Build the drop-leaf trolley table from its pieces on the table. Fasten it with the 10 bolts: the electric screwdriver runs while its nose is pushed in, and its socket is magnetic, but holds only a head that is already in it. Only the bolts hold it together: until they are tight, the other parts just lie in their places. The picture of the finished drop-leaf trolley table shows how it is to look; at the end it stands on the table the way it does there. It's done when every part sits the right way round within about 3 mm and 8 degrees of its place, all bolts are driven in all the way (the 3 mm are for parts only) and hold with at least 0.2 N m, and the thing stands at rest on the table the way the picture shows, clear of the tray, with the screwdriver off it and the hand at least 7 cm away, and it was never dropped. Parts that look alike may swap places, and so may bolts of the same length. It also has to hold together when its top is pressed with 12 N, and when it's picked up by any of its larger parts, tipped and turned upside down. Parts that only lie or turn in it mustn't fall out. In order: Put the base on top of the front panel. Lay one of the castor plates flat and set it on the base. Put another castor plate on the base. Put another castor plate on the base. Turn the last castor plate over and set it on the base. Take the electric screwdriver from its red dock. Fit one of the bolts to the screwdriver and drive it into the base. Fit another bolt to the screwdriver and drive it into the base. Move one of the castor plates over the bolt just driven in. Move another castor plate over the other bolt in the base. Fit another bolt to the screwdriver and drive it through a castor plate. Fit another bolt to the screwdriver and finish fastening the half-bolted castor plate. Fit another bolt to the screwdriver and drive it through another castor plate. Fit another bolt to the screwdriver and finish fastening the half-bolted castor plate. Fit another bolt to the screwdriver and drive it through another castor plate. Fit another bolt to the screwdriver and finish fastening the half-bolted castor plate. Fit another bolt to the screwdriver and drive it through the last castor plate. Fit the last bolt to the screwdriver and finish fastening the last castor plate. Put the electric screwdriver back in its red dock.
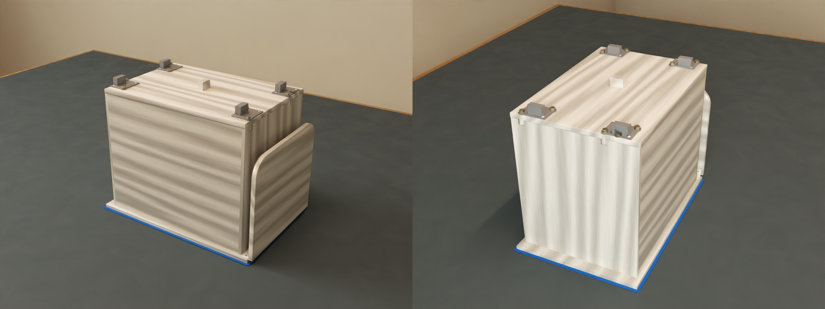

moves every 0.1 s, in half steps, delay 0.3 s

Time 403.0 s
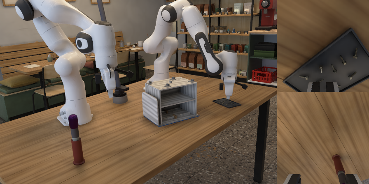C516 R461577513500600500520500402063e378479584 L627632638500600500474500403009e556498671

R414494426499542502500
R417498432499540502500
R430512445499534502500
R450528459499524502500
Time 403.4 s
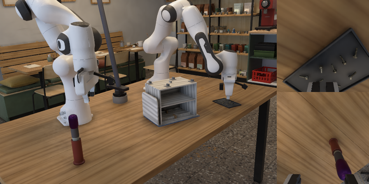C516 R443575497501600500487500401063e377479586 L627632638500600500474500403009e555498671

R477536477
R494532490
R499518497500500500500
R500506500
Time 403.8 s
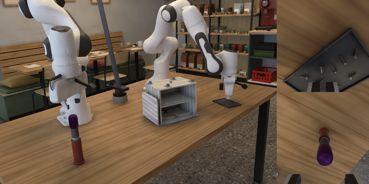C516 R430579486500600501466501406063e383478585 L627632638500600500474500403009e556498671

hold
L501500498
hold
L500500500
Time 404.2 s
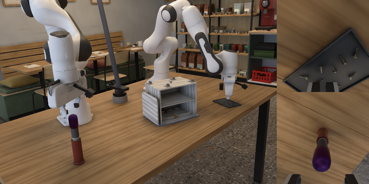C516 R430582486500600501465501406063e386477582 L627632638500600500474500403009e555498671

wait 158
R500506500 L500506500500498500500
R502514501 L502514501
R502528504 L502524501
R501540503e525498485 L501526503
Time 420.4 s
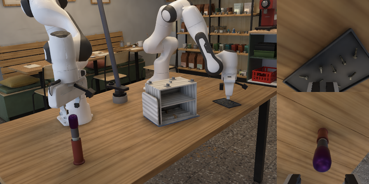C516 R430582486500600501466501406063e386477583 L627632638500600500474500403009e556498671

R499546502 L501522503
R502544501 L501514503
R503538502 L502508501
R499532502
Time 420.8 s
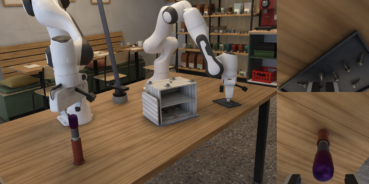C516 R430588486500600501466501406063e390477580 L627636638500600500475500403009e557500669

R498520499
hold
R500500500
R500500500497500501460 L498500499500498500491
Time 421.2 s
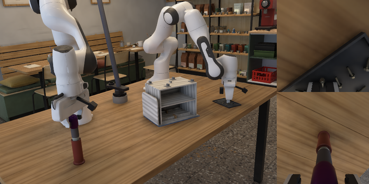C516 R430596487500600501466501406063e400477577 L628638639500600500475500403009e559502669

R500500500500500500460
R500500500500500500460 L500500500
R500500500500500500460
R500500500500500500460
